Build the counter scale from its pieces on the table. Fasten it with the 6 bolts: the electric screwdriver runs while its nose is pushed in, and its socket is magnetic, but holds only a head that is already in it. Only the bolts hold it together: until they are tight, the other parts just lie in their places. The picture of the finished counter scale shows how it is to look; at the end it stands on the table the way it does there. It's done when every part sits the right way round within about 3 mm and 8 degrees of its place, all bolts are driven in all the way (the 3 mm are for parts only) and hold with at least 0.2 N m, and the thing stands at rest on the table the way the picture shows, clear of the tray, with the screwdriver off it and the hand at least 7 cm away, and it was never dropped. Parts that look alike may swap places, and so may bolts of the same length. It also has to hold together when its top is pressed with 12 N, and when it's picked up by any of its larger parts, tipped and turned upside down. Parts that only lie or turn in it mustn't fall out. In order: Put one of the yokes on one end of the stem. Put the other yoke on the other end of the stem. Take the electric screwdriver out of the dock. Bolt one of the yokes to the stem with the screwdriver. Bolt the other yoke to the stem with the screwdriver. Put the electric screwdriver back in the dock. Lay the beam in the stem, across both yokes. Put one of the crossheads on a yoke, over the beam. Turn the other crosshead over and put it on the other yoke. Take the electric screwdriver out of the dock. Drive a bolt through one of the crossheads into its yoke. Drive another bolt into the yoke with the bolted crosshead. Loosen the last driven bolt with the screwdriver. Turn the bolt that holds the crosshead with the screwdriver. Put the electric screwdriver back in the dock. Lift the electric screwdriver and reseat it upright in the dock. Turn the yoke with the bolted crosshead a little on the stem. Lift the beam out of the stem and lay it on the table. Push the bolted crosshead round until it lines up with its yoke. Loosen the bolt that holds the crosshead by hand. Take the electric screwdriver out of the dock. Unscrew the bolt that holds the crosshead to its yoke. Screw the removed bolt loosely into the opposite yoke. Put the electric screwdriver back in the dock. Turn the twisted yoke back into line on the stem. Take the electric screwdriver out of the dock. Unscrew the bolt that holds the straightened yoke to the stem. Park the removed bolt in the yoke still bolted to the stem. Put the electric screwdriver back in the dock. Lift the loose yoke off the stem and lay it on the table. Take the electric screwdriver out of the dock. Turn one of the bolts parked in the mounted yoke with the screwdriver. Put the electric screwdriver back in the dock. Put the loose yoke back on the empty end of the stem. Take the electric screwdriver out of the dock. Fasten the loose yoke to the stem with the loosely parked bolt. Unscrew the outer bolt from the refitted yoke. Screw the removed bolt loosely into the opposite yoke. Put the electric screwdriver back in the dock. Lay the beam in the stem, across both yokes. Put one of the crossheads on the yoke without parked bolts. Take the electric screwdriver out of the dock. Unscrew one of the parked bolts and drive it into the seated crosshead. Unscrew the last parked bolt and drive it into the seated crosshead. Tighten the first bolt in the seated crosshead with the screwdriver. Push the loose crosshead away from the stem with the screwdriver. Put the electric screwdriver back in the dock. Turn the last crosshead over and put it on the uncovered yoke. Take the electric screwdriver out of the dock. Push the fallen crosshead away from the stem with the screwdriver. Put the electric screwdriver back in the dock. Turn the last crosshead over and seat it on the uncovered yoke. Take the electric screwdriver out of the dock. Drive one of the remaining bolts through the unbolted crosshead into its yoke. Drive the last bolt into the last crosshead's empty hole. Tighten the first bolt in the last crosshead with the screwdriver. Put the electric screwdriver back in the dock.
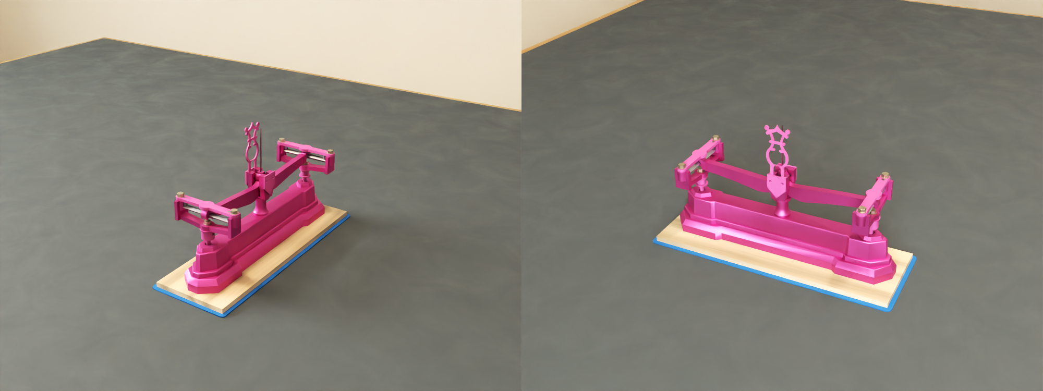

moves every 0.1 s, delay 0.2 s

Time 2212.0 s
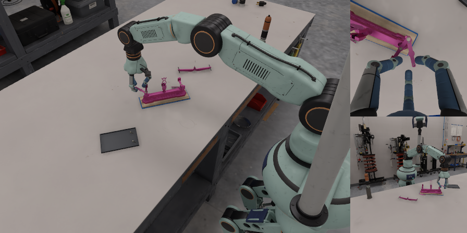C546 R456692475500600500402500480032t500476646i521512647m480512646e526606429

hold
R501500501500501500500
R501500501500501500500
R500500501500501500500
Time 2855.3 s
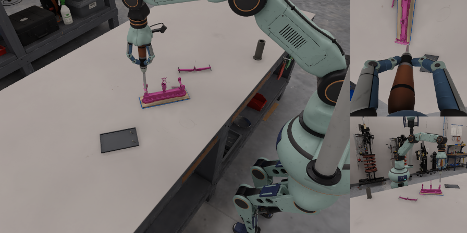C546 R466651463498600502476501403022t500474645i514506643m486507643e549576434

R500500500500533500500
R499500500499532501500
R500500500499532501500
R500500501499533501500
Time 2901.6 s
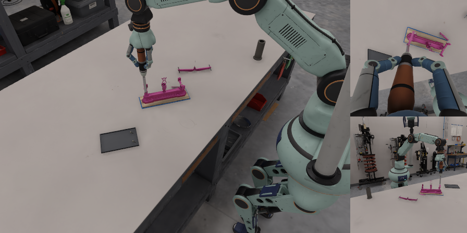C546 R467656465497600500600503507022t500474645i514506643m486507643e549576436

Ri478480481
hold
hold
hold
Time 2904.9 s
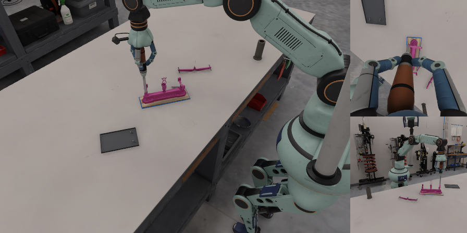C546 R465657466500600496500504600022t500474645i514506643m486507643e546583438

R498499499500457500500
R498499498500456500500
R498499498500455500500
R499499497500456500500
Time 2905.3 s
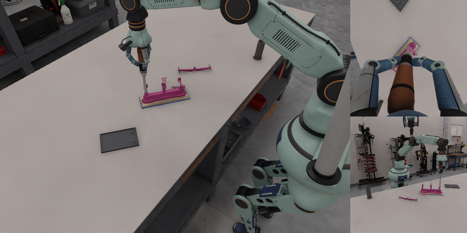C546 R464657466501600497445504583022t500474645i514506643m486507643e544584438

R499499496500456500500
R499499497500456500500
R499499497500456500500
R500499497500455500500
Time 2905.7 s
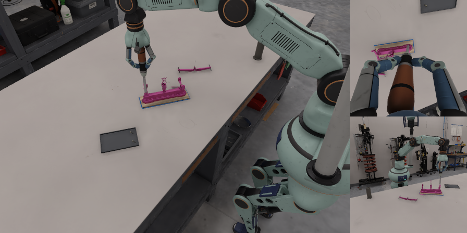C546 R464657465503600498405503530022t500474645i514506643m486507643e543586437

R501499497500456500500
R501499497500456500500
R502499497500456500500
R503499498500456500500
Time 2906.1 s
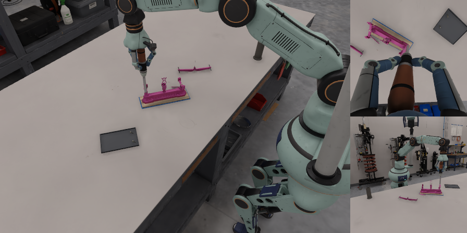C546 R463657464503600501410503456022t500474645i514506643m486507643e544584435

R503499498500456500500
R503499498500456500500
R503499499500456500500
R503499500500455500500
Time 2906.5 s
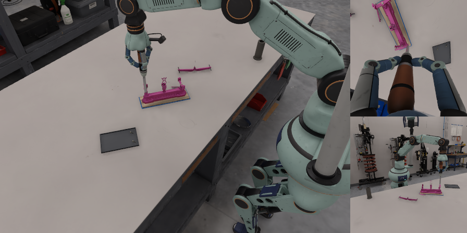C546 R465657463502600502458503409022t500474645i514506643m486507643e546581434

R503499500500457500500
R503499500500464500500
R502499500500474500500
R501499500500485500500
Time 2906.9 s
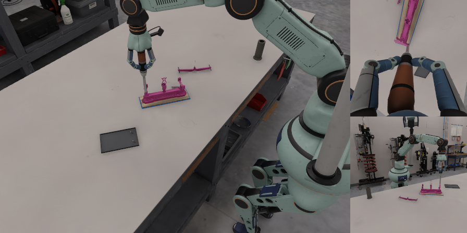C546 R466657463500600503515503401022t500474645i514506643m486507643e547578434

hold
hold
hold
hold
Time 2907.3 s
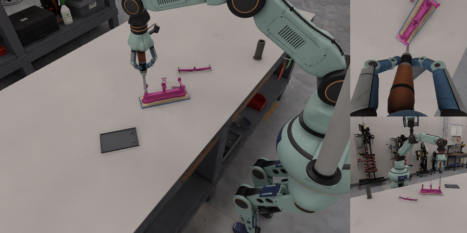C546 R466657463499600503540503408022t500474645i514506643m486507643e548577434

hold
hold
hold
hold
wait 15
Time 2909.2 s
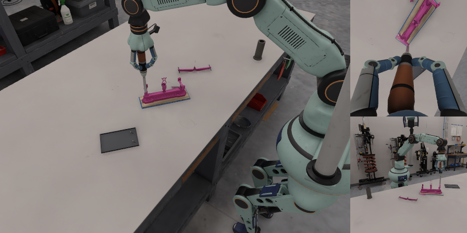C546 R466657463499600503539503408022t500474645i514506643m486507643e548577434

hold
hold
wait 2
R500498500
R500496500
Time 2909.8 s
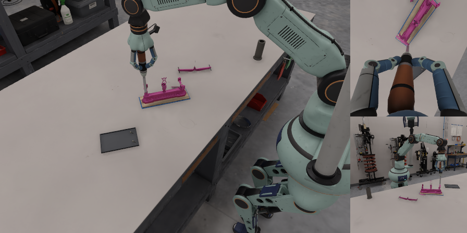C546 R466657463499600503539503408022t500474645i514506643m486507643e548577434

R500492500
R501489500500501500500
R501490499500505500500
R500490500500510500500
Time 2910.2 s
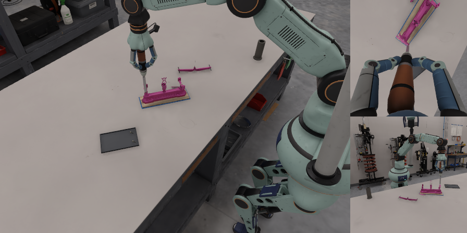C546 R466654463499600503539503408022t500474645i514506643m486507643e548577434

R500491500500517501500
R499494500500523501500
R500498500500528501500
R500500500500531501500
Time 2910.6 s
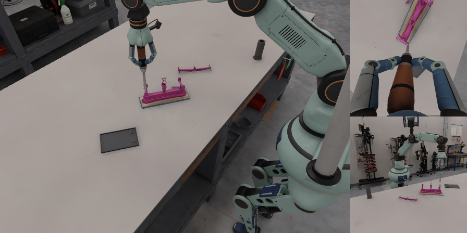C546 R466651463499600503520503402022t500474645i514506643m486507643e548576434

R500500499499532501500
R499500499499533501500
R499500500499533501500i477481481
R500500501499532501500
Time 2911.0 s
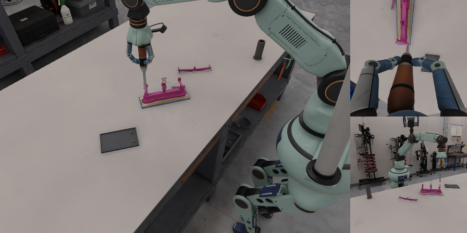C546 R466651463499600503479502402022t500474645i514506643m486507643e548576434

R500500501500532501500
R500500501500533501500
R500500500499533502500
R500500500499533502500
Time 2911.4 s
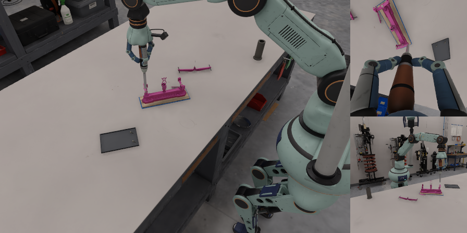C546 R465651463499600503430501429022t500474645i514506643m486507643e548577434

R501500501499532501500
R501500501499532501500
R500500501499533501500
R500499501499533501500
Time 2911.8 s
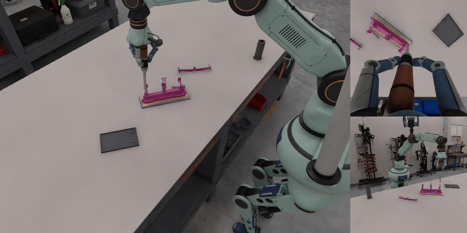C546 R466652463498600502404499472022t500474645i514506643m486507643e549576434

R500500501499533501500
R500500501499532501500
R501500501499533501500
R501500500499533501500
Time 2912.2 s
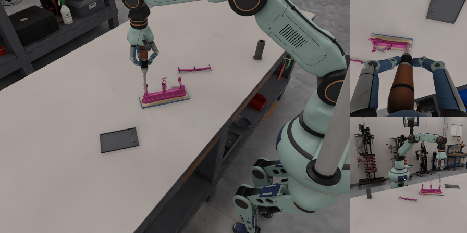C546 R465652464497600502402497522022t500474645i514506643m486507643e549576435

R501500500498533501500
R500500501498533501500m521482483
R500500501499532500500
R501500501499532500500
